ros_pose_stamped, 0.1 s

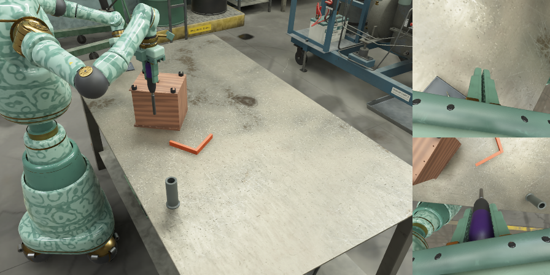R 387 -385 1099, -1 0 -100, 34 -94 0, 30. L 486 321 851, -4 -46 -89, -91 -34 22, 3. Base. Camera 7 -1523 1711, 37 71 -59, 88 -47 -1
right_pose: {position: {x: 0.3873, y: -0.3850, z: 1.0988}, orientation: {x: 0.985, y: 0.174, z: -0.003, w: 0.002}}
right_gripper: {position: 0.0302}
left_pose: {position: {x: 0.4864, y: 0.3212, z: 0.8514}, orientation: {x: 0.811, y: -0.534, z: 0.113, w: 0.210}}
left_gripper: {position: 0.0025}
base: {forward: 0.0000, left: 0.0000, turn_left: 0.000}

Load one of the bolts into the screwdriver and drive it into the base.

right_pose: {position: {x: 0.3998, y: -0.3349, z: 1.1053}, orientation: {x: 0.985, y: 0.174, z: -0.003, w: -0.002}}
right_gripper: {position: 0.0000}
left_pose: {position: {x: 0.4848, y: 0.2884, z: 0.8652}, orientation: {x: 0.868, y: -0.397, z: 0.101, w: 0.281}}
left_gripper: {position: 0.0054}
